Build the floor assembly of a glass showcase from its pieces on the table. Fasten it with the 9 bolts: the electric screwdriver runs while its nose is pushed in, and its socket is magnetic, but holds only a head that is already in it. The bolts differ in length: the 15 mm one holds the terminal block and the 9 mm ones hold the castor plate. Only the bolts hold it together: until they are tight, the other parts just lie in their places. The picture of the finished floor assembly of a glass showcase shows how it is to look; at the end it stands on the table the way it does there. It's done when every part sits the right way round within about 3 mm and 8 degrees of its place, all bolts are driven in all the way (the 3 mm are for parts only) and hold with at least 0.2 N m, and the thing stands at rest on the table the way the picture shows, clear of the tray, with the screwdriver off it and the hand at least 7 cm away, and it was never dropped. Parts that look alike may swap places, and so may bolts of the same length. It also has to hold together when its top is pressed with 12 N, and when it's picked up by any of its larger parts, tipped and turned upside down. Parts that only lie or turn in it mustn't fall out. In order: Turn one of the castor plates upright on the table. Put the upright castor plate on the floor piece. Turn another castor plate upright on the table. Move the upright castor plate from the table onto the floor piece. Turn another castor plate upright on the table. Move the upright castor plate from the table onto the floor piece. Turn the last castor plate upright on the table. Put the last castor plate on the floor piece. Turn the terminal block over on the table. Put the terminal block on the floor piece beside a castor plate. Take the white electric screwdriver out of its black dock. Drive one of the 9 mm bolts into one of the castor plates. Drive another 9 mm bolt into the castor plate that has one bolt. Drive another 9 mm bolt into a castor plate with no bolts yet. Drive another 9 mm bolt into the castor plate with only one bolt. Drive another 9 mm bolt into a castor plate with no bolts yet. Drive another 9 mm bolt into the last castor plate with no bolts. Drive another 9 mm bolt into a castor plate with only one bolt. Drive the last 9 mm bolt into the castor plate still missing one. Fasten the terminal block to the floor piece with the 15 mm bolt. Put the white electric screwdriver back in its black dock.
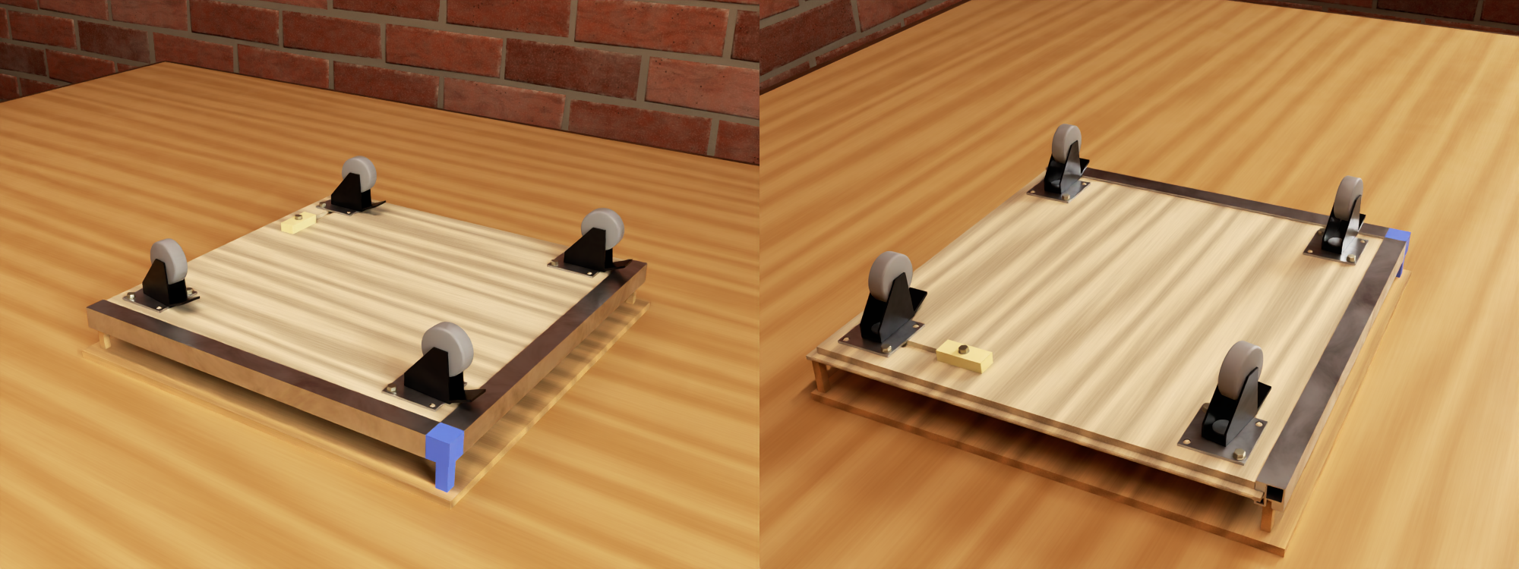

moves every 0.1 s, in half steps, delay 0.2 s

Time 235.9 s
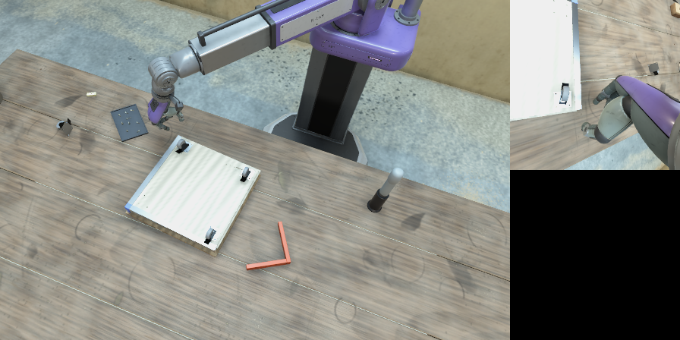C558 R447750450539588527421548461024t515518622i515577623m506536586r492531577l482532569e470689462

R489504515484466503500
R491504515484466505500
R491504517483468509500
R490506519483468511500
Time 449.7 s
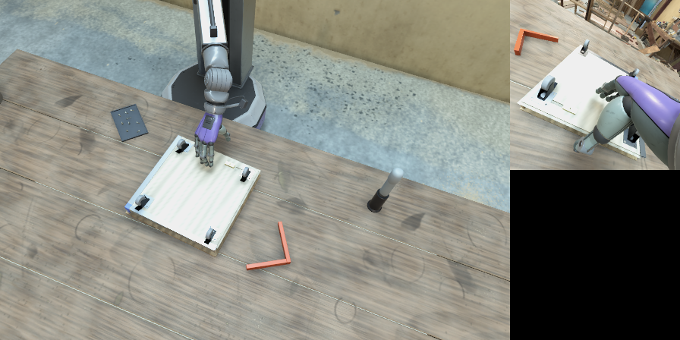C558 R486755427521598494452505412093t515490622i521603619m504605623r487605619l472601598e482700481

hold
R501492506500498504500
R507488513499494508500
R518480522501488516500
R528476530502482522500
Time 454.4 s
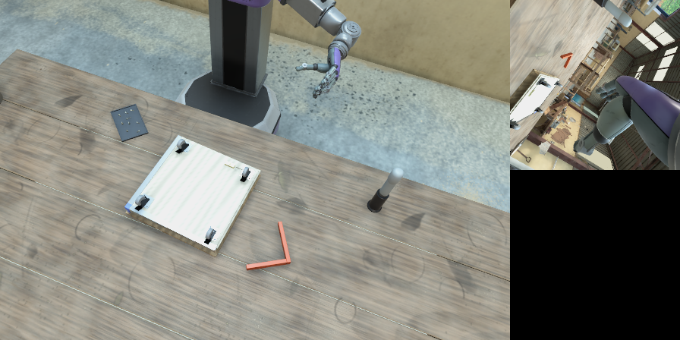C558 R559712462408511462538505408093t515490622i521603619m504605623r487605619l472601598e576696522

B520565501
B520565500
B519564500
B518560501
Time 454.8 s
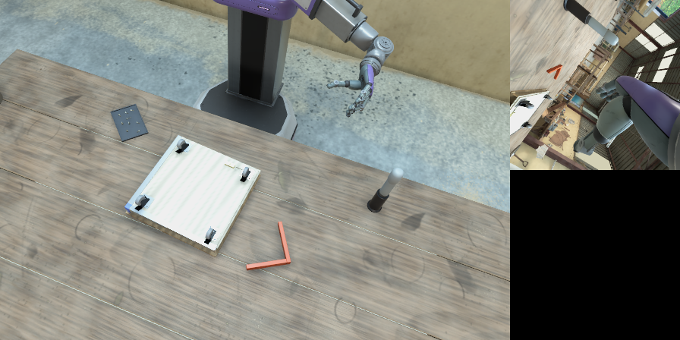C558 R583713443408511462539505408093t515490622i521603619m504605623r487605619l472601598e600696504

B517557501
B515551500
B513545500
B511537500
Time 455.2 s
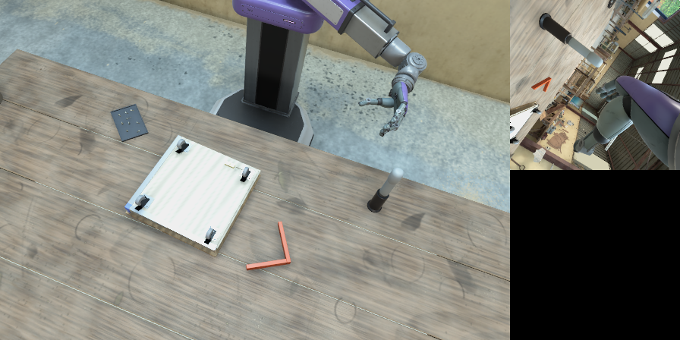C558 R604713428408511462539505408093t515490622i521603619m504605623r487605619l472601598e621696489

B509529500
B506520500
B503510500
hold
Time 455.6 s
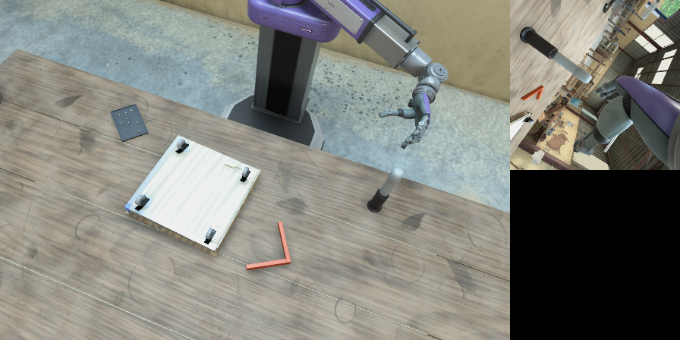C558 R615713419408511462539505408093t515490622i521603619m504605623r487605619l472601598e631696481

hold
hold
hold
hold
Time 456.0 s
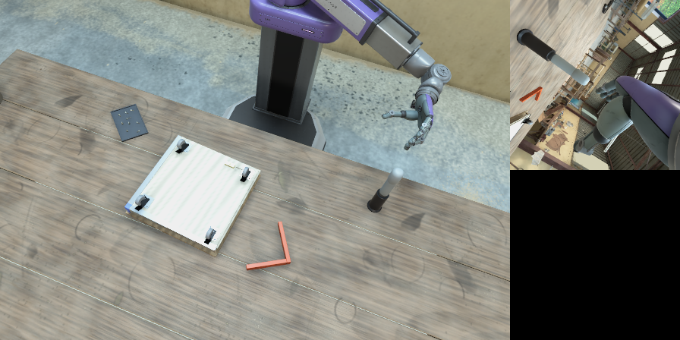C558 R616712419408511462539504408093t515490622i521603619m504605623r487605619l472601598e632696480

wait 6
R500500500
R514506501500498500500
R530518499502496502500
R549538488504496504500
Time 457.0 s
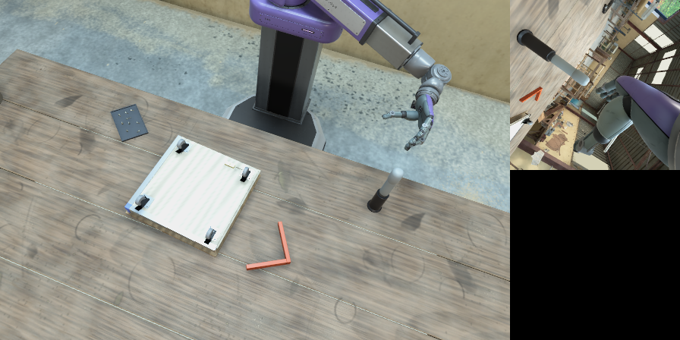C558 R616713419408511462539505408093t515490622i521603619m504605623r487605619l472601598e633697480

R560554473506496504500
R556566455505500506500
R539572443505504506500
R514570433506506504500
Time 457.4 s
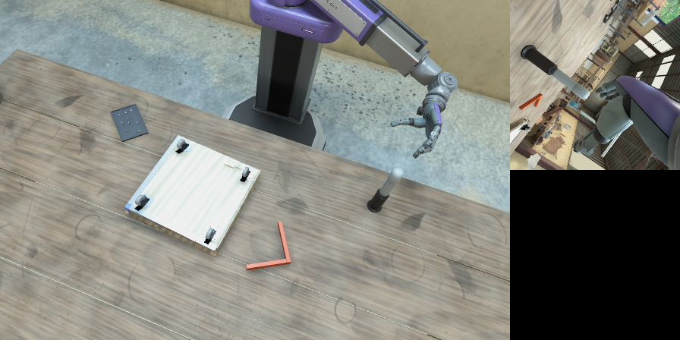C558 R628722415409509460541509409093t515490622i521603619m504605623r487605619l472601598e645707474

R492564427506508504500
R479546438504508502500
R477528460502506500500
R484512481
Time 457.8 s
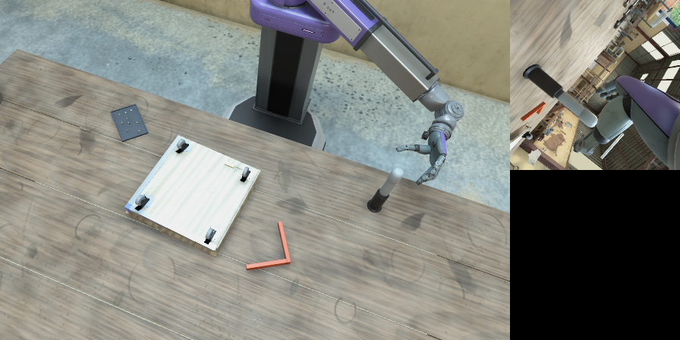C558 R630737400406506466535514407093t515490622i521603619m504605623r487605619l472601598e649719458

hold
hold
hold
hold
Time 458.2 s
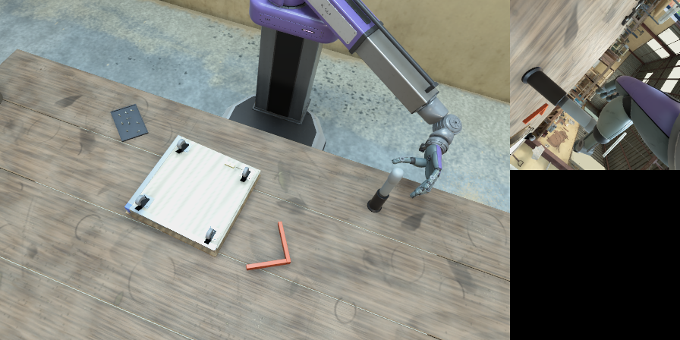C558 R627739397406506468533514407093t515490622i521603619m504605623r487605619l472601598e648720455

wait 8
R496498500
R482496496
R465496491
R441498483
R426500476500500502500
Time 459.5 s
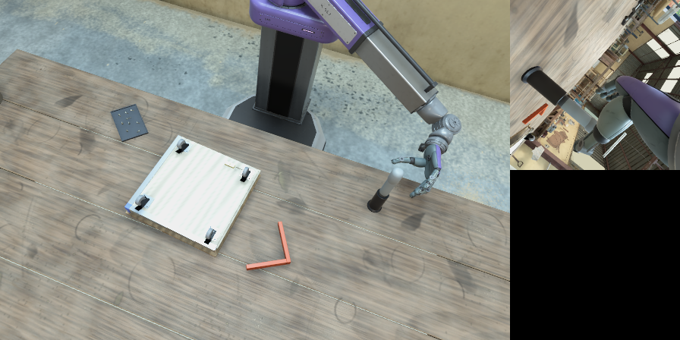C558 R625739396406506468533514407093t515490622i521603619m504605623r487605619l472601598e645720454

R426500476
R438498479
R447498483
R453500486
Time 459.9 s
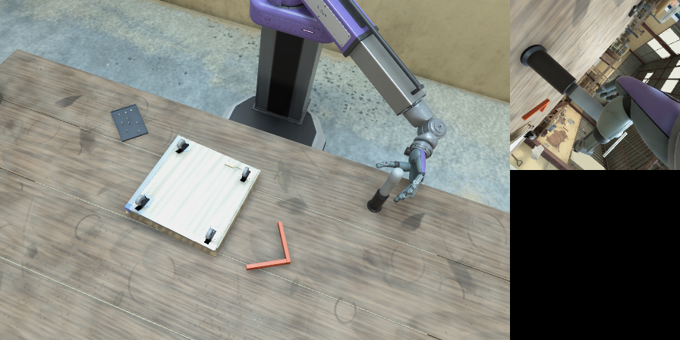C558 R611739391405505468533515407093t515490622i521603619m504605623r487605619l472601598e632720451

R465500491
R478500494
R490500499
R496498502
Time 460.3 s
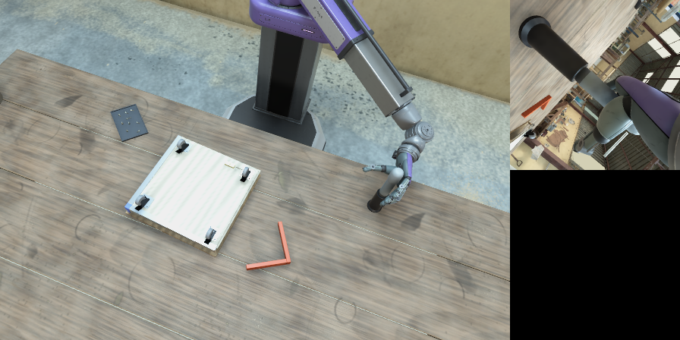C558 R602739388406506468533515407093t515490622i521603619m504605623r487605619l472601598e626720449

hold
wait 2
Rt500502500i500496501m500499500
Rt506517502i500472503m500488501r500494502l500499500
Rt513542499i499443488m501456493r500472503l501486506
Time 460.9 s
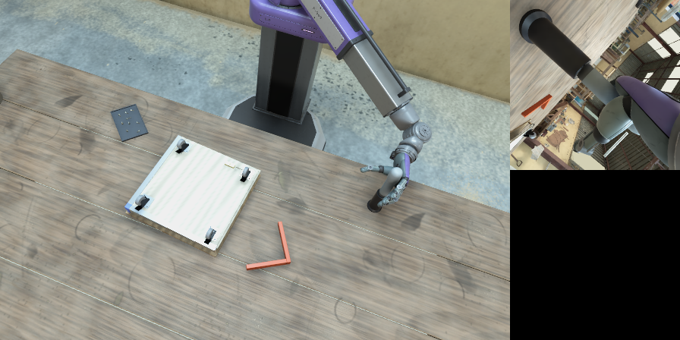C558 R601739388406505468533515407093t515490622i521603619m504605623r487605619l472601598e625720449

Rt516558489i499440464m501436472r502435483l504455504
Rt512553482i500458454m501442457r504433459l507435482
Rt506530486i499484466m501468460r503454448l509446462
Rt502513492i498495482r501484469l504473466
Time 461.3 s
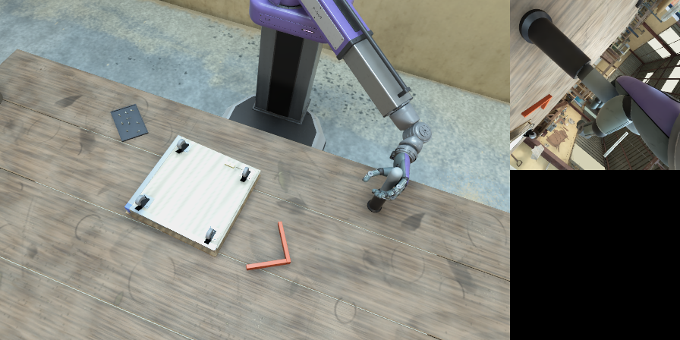C558 R601739388406505468533515407000t530539619i521540599m505549608r489556615l474570606e625720449

Rt500510494m500497490r501497489l503493479
Rt500508495i500497492m500499495r501499496
Rt499506496i500498495r501499495
Rt499503498i500499496r501499494l503498490
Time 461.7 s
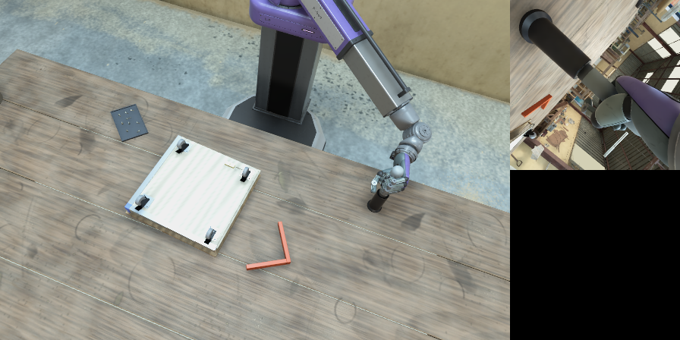C558 R601740388406505468533515407000t536556608i519533578m505529576r491527576l480531574e625720449

Rt499504497r500499493l503498489
Rt499504497i500498496r500499492l503498488
Rr500499491l503498487
Rt499503498i501498496r500499490l503498486
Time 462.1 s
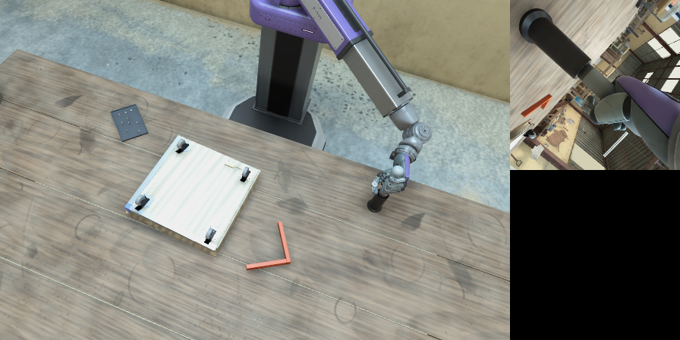C558 R601740388406505468533515407000t535560605i519533576m506529574r492526574l480531574e625720449

Ri501498495l503498485
Rr500500489l503498483
Ri500498495l503499482
Rr500500489l503499481
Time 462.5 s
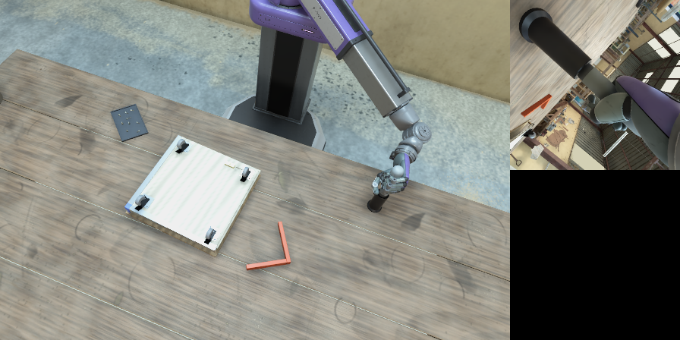C558 R601740388406505468533515407000t535561604i519532575m506529574r492526572l480530573e625720449

Rr500501488
Ri500498495l503499481
Rr500501487l503499480
hold
Ri500498494r500501486l503498479
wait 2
Rr499502485l503498478
hold
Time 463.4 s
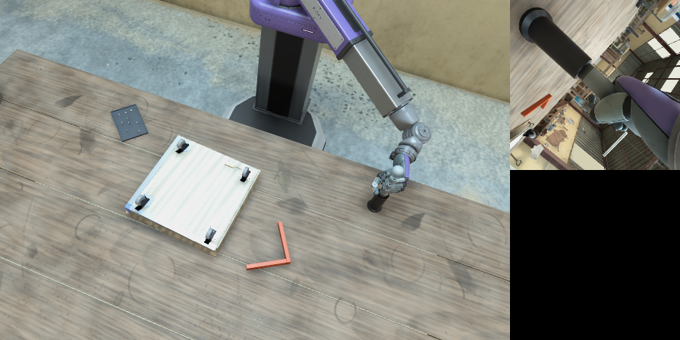C558 R601739388405505468533515407000t535561604i519532574m506529574r492526571l480529571e625720449

hold
Rr500502484l503498477
hold
Rr500503484l503498476
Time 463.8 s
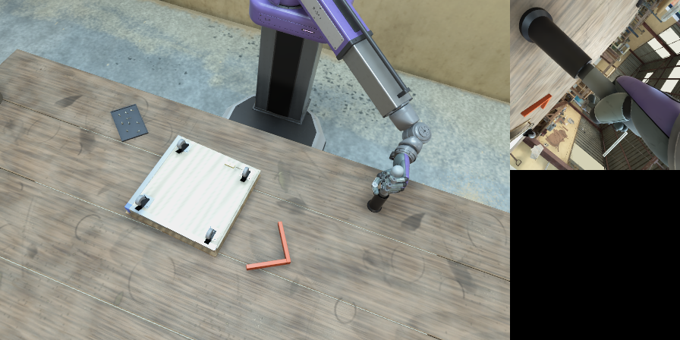C558 R601740388405505468533515407000t535561604i519531574m506529574r491526571l480529571e625720449

hold
Rr500503483
hold
Ri500498494
hold
Rl504499476
hold
hold
Rr499503483
hold
hold
Rr500503482
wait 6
R502498502
hold
hold
Rl503499476
Rr500502481
hold
Rl502498477
hold
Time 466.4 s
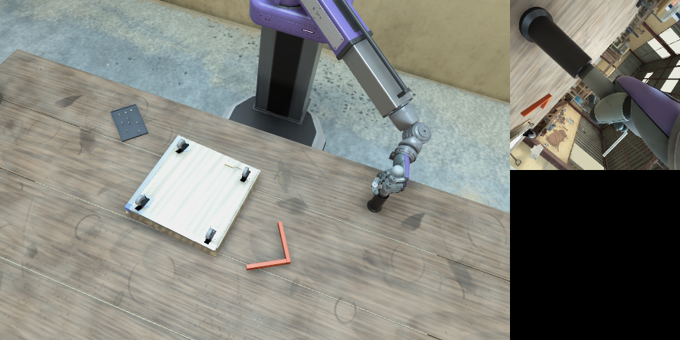C558 R601739388405505468533515407000t535561604i519531574m506529574r492526570l480528571e625720449

hold
hold
hold
Ri500499493
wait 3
R502496502i501499494
R502492500
R502486500t499503499
R502476502
R504466502r499503481l503499477
R502456502t499503498
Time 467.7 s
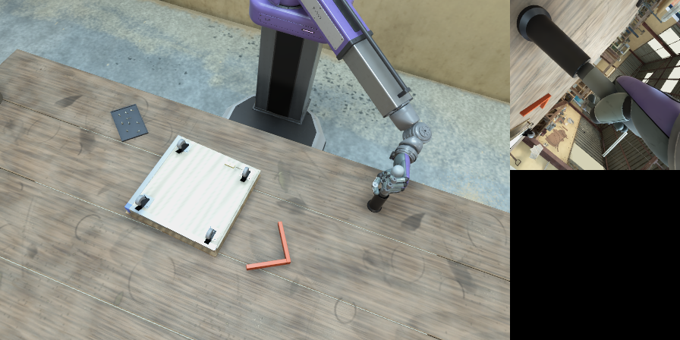C558 R601738388406504468533515407000t536562604i519532573m506529574r492525570l480528571e625719449

R498448500
R494440501
R494434501
R496434502500500498500r499503482
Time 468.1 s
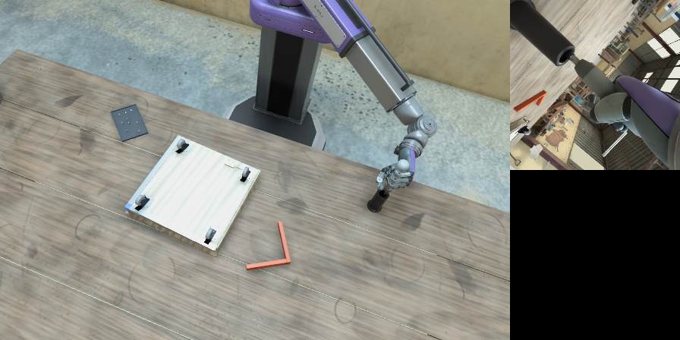C558 R602729387406505468533515407000t536562603i519532573m506529574r492525570l481528571e625709449

R498440500
R500454500i500498495l502498477
R498470502
R498484502
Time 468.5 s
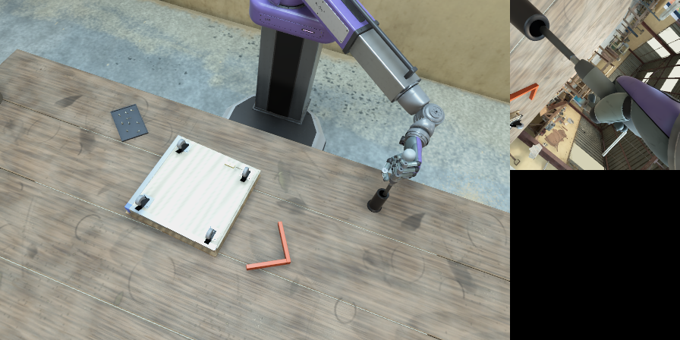C558 R601716387406506468533515407000t536562603i519532573m506529574r492525570l481528571e625699449

hold
hold
hold
hold
